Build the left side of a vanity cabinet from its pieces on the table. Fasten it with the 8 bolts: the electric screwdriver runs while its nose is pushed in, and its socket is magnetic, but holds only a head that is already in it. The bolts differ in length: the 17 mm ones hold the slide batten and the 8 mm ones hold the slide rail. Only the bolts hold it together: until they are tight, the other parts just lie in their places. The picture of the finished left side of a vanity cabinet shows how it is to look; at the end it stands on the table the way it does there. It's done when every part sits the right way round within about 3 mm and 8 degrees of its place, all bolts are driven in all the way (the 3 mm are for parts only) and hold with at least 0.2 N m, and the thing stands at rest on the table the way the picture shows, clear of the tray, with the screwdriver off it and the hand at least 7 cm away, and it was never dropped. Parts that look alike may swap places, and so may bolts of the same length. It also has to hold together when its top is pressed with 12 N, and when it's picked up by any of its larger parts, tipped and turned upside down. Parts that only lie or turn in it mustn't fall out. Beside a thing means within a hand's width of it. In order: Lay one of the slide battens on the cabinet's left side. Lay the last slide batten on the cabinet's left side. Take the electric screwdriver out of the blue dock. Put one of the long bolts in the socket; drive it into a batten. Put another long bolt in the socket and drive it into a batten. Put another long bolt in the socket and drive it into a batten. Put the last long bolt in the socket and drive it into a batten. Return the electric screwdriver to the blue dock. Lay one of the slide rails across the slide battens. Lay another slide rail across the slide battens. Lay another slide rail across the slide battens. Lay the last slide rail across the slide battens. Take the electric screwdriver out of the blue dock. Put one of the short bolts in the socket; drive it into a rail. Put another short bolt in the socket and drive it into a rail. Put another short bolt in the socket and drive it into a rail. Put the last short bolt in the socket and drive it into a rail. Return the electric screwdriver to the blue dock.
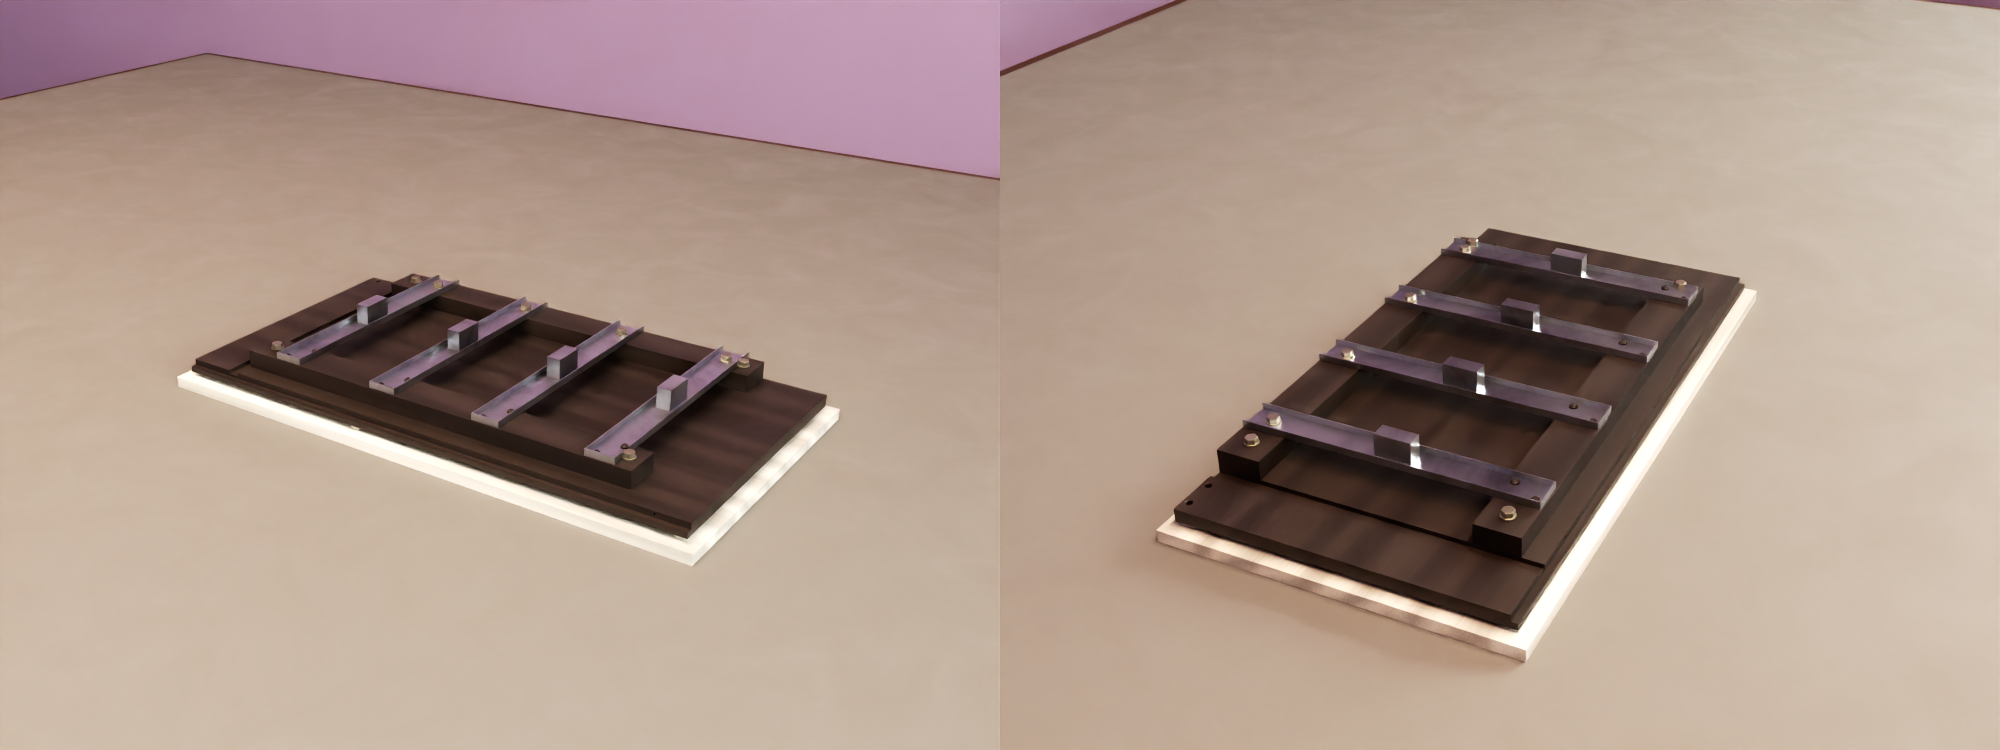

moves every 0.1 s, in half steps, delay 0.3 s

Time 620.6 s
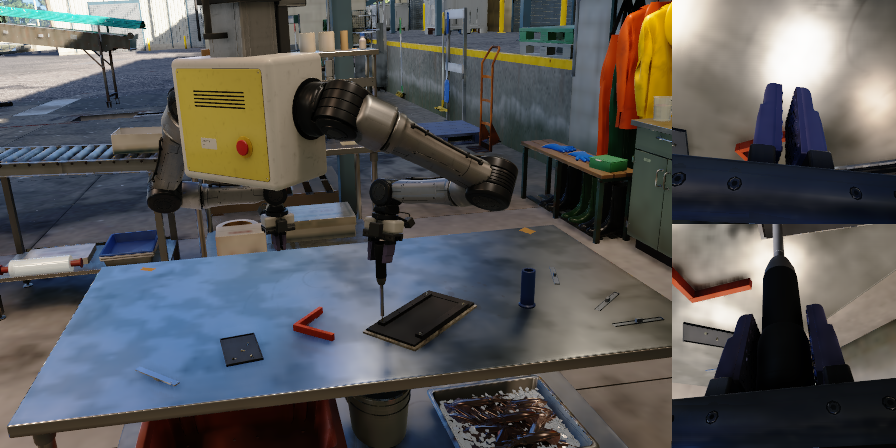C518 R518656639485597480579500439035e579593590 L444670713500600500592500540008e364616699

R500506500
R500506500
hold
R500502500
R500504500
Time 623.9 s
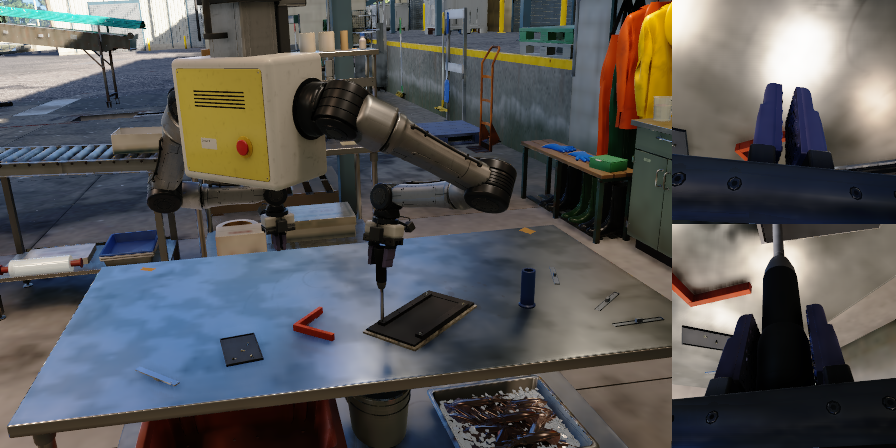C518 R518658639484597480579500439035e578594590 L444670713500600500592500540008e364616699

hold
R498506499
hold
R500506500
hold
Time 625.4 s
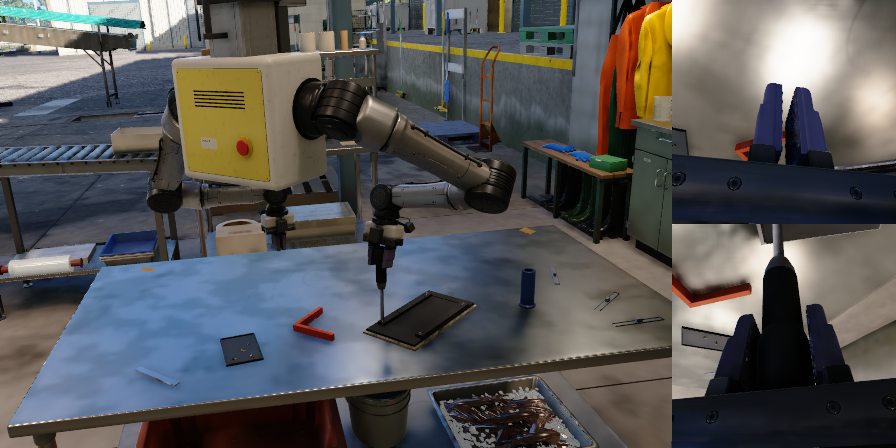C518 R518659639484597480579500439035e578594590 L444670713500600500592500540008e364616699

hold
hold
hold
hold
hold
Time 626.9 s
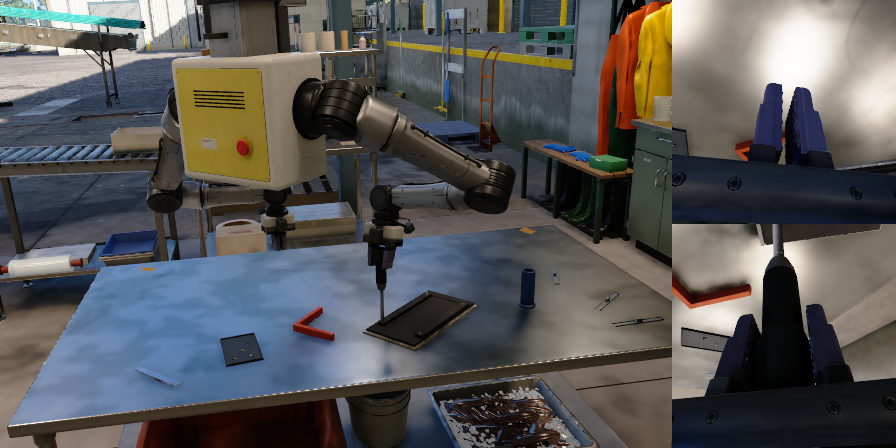C518 R518659640485597480579500439035e578594590 L444670713500600500592500540008e364616699

hold
hold
hold
hold
hold
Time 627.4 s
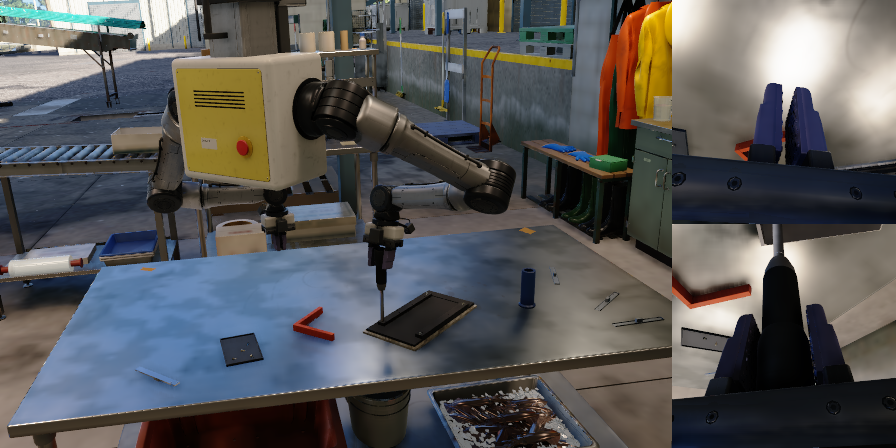C518 R518660639484597480579500439035e578594590 L444670713500600500592500540008e364616699

R500506500
hold
hold
R501506498
hold
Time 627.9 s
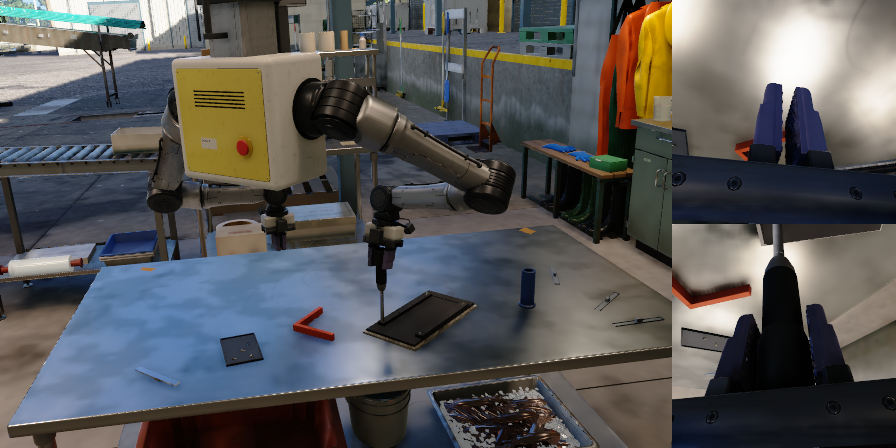C518 R518660640484597480579500439035e578595590 L444670713500600500592500540008e364616699

hold
hold
hold
hold
hold
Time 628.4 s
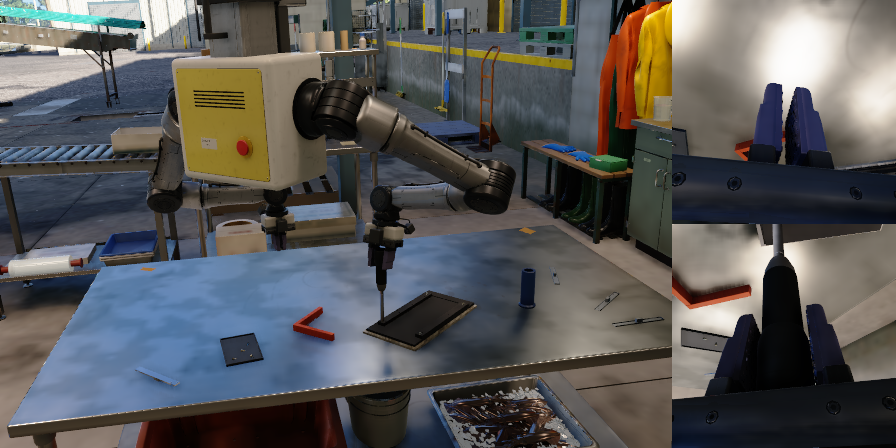C518 R518660639484597480579500439035e578595590 L444670713500600500592500540008e364616699

R501506498
hold
hold
R500506500
hold
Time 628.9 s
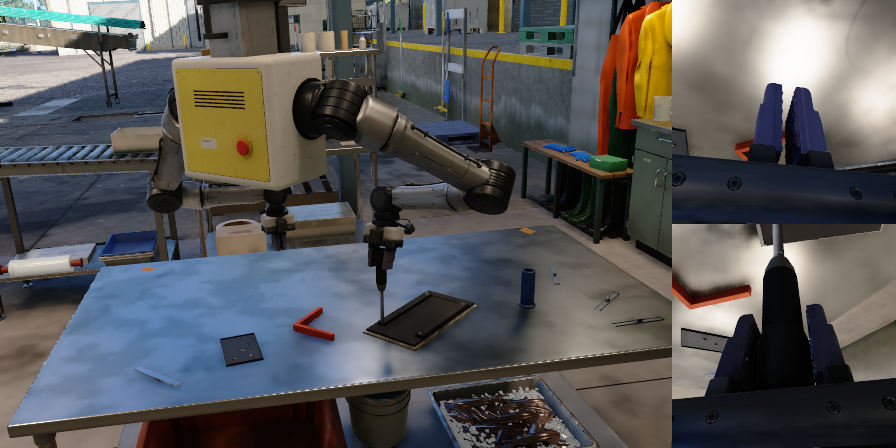C518 R518660639484597480579500439035e578595590 L444670713500600500592500540008e364616699

hold
hold
R501506498
hold
hold
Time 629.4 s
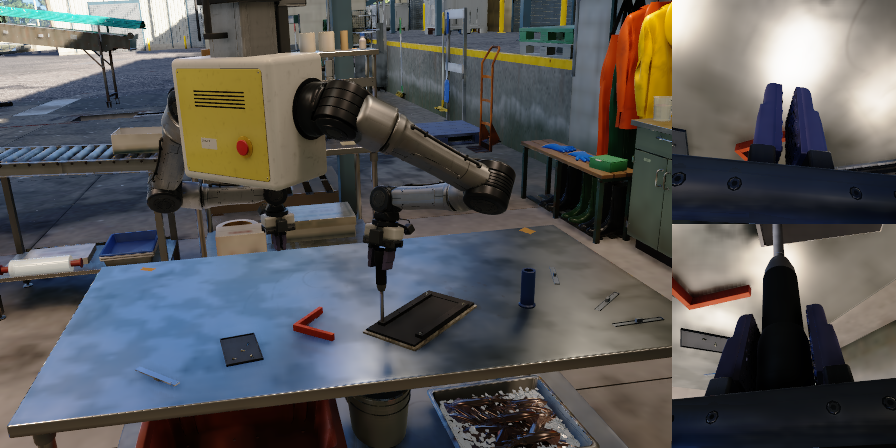C518 R518660640485597480580500439035e578595590 L444670713500600500592500540008e364616699

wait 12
R500504500499500497500
R497500503497500497500
R488500509493496489500
R478500515487492483500e481512565
R471504524483494477500
R468506525481498476500
R469508523483500477500
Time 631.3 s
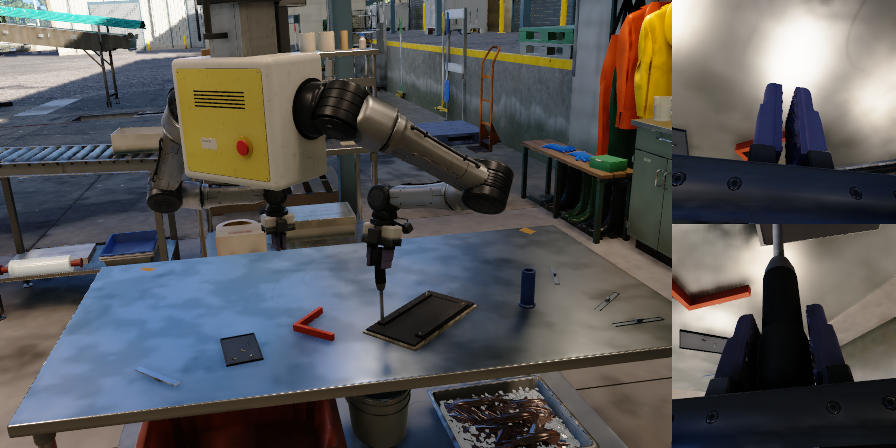C518 R517660640488597477580496441035e577596593 L444670713500600500592500540008e364616699

R469508521485500478500
R472508520484500480500
R474508519485500482500e457504563
R480504514490500486500e473490554
R489496507494500492500
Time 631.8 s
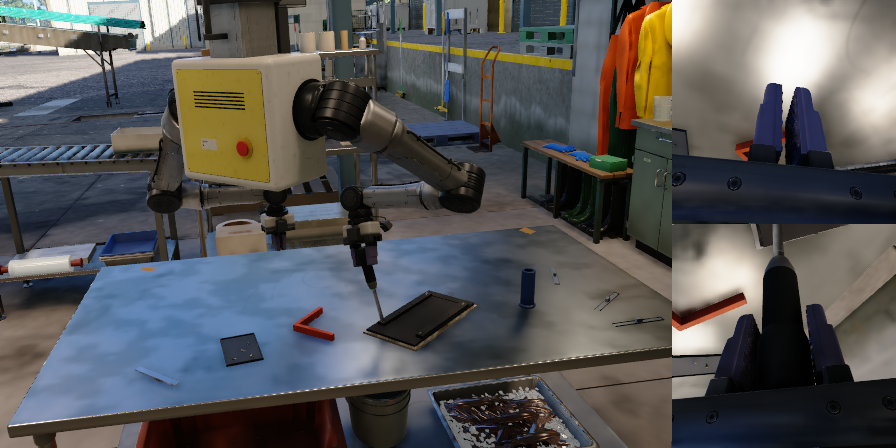C518 R508661647509592461578469446035e566601615 L444670714500600500592500540008e364616699

R497488503e499482521
R499482502e506476519
R501486503
R500494500
hold
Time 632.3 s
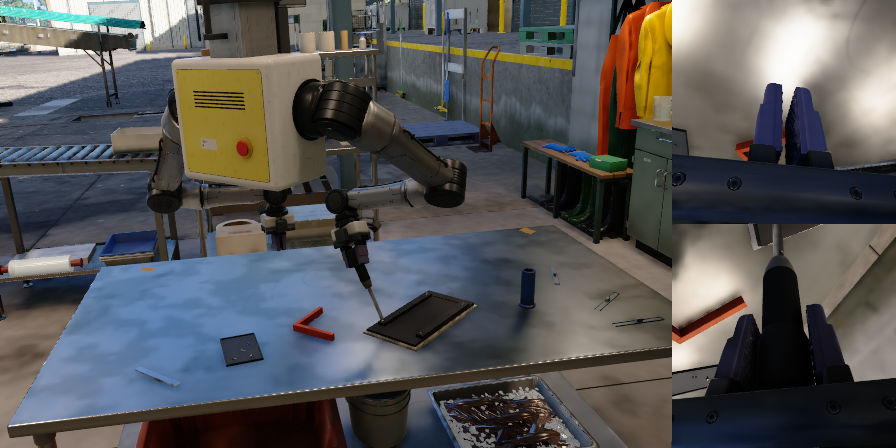C518 R504661650519587454574456449035e559600626 L444670713500600500592500540008e364616699

hold
hold
hold
hold
hold
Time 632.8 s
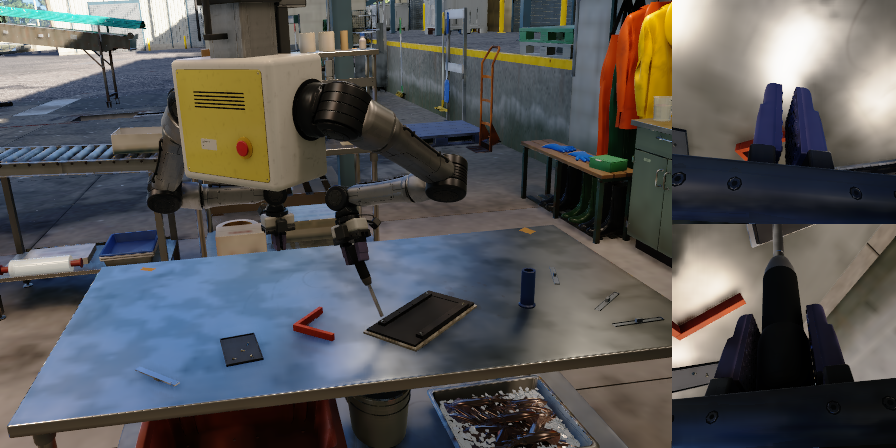C518 R504660650519587454574456449035e560598628 L444670713500600500592500540008e364616699

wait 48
R506496500
R520492498499500502500
R538486494502500505500
R563480490506500506500
R581476488506502506500e562458445
R589472489506502508500
R591470489505502510500
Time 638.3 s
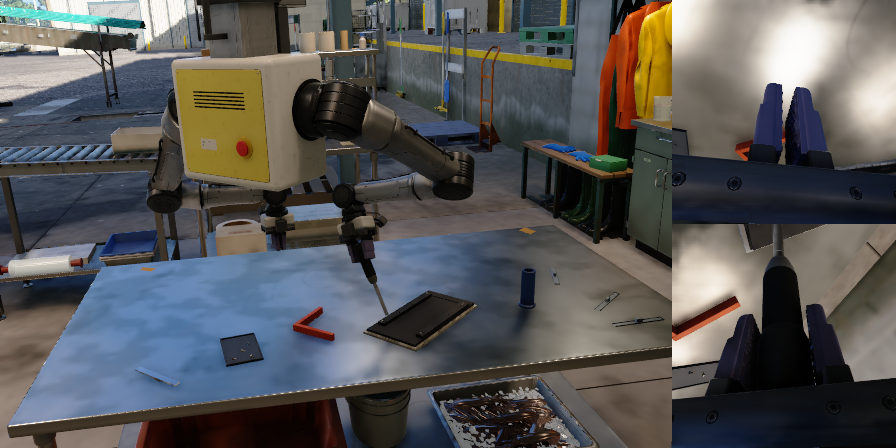C518 R509658649517588456575459448035e564596625 L444670714500600500592500540008e364616699

R591470487507500509500
R592472486507500509500
R590470485507502509500
R590470485507502509500e533452429
R589470487507500509500
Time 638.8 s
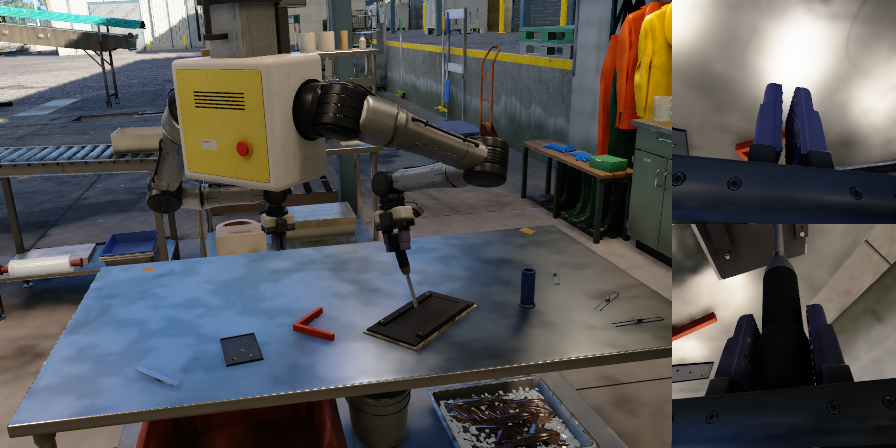C518 R534650646509592462578470445035e579584607 L444670713500600500592500540008e364616699

R591470487507500509500
R591470487507502509500
R592470486507502509500
R592472486507500509500
R591472487508500507500
